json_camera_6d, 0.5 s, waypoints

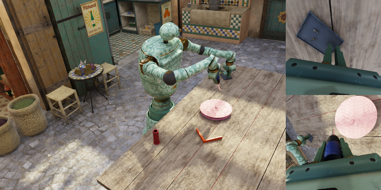R 524 -112 1705, 40 50 77, -48 83 -28, 37. L 798 -177 2244, 12 83 54, 53 41 -74, 10. Base. Camera 1173, -11 -84 -54
{"right": {"position": [0.524, -0.112, 1.705], "rotation": [0.780, 0.257, -0.571, -0.481, 0.830, -0.284], "gripper": 0.037}, "left": {"position": [0.798, -0.177, 2.244], "rotation": [0.839, -0.374, 0.394, 0.531, 0.406, -0.744], "gripper": 0.010}, "base": [0.000, 0.000, 0.000]}

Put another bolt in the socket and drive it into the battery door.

{"right": {"position": [0.524, -0.113, 1.704], "rotation": [0.780, 0.257, -0.571, -0.480, 0.830, -0.283], "gripper": 0.020}, "left": {"position": [0.797, -0.186, 2.242], "rotation": [0.812, -0.393, 0.430, 0.571, 0.387, -0.724], "gripper": 0.010}, "base": [0.000, 0.000, 0.000]}
